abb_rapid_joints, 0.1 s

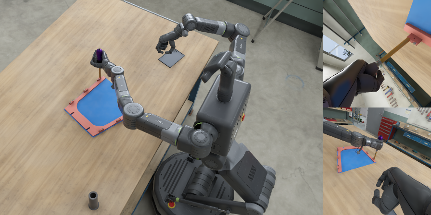R joints 86 79 -62 115 101 -63 21, 451 -277 192, -13 33 -94, 94 35 0, 0, tips 17 36 106, 19 58 108, 7 44 74, -10 40 66, -21 39 60. L joints 92 2 -98 52 0 -26 1, 794 -58 157, 97 22 -10, -21 97 15, 0, tips 36 -63 103, 20 -35 71, 5 -34 70, -9 -30 67, -21 -29 65. Torso joints 190. Base. Camera 1 1078 1631, 17 -57 -80, -89 -43 12
T_ROB_R: MoveAbsJ [85.6,79.5,-62.3,115.2,101.2,-63.4,21.0], vmax, fine, tool0;
T_ROB_R: g_MoveTo 0.0;
T_ROB_R: Set_thumb [17.2,35.9,106.1];
T_ROB_R: Set_index [18.5,58.2,107.9];
T_ROB_R: Set_middle [6.6,43.6,74.0];
T_ROB_R: Set_ring [-9.8,40.3,65.7];
T_ROB_R: Set_little [-21.1,39.2,59.7];
T_ROB_L: MoveAbsJ [92.0,2.2,-97.6,52.1,-0.1,-26.0,0.9], vmax, fine, tool0;
T_ROB_L: g_MoveTo 0.0;
T_ROB_L: Set_thumb [35.6,-62.6,102.8];
T_ROB_L: Set_index [19.6,-35.3,71.0];
T_ROB_L: Set_middle [5.4,-33.7,70.4];
T_ROB_L: Set_ring [-8.8,-29.6,66.7];
T_ROB_L: Set_little [-21.0,-28.8,64.6];
Set_torso [190.4];
Set_base [0.0,0.0,0.0];

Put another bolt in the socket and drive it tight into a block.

T_ROB_R: MoveAbsJ [85.7,79.5,-62.3,115.2,101.2,-63.5,21.0], vmax, fine, tool0;
T_ROB_R: g_MoveTo 0.5;
T_ROB_R: Set_thumb [17.3,35.9,106.1];
T_ROB_R: Set_index [18.4,58.2,108.0];
T_ROB_R: Set_middle [6.5,43.6,74.2];
T_ROB_R: Set_ring [-9.8,40.2,65.7];
T_ROB_R: Set_little [-21.1,38.6,59.3];
T_ROB_L: MoveAbsJ [90.6,2.0,-97.0,51.6,-3.4,-26.0,1.6], vmax, fine, tool0;
T_ROB_L: Set_thumb [34.4,-64.9,101.6];
T_ROB_L: Set_index [20.8,-44.3,56.9];
T_ROB_L: Set_middle [5.1,-42.9,57.5];
T_ROB_L: Set_ring [-10.8,-40.7,52.8];
T_ROB_L: Set_little [-21.9,-38.8,47.6];
